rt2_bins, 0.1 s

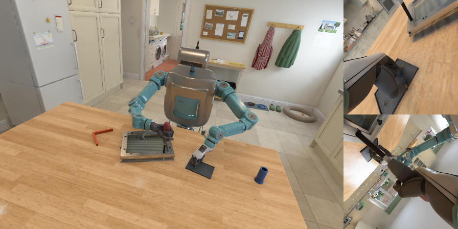R 680 13 953, 70 71 -1, -71 70 4, 0, tips 35 63 103, 19 35 71, 5 35 70. L 613 167 759, 0 0 -100, -83 56 0, 3, tips 17 -34 106, 18 -60 108, 6 -44 74. Base. Camera 1406 153 1501, -86 -18 -48, -26 96 10

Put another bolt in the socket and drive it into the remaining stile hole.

0 128 128 127 128 128 128 255 128 128 128 128 128 128 128 128 128 128 128 128 128 128 128 255 128 126 128 128 130 128 128 128 128 128 128 128
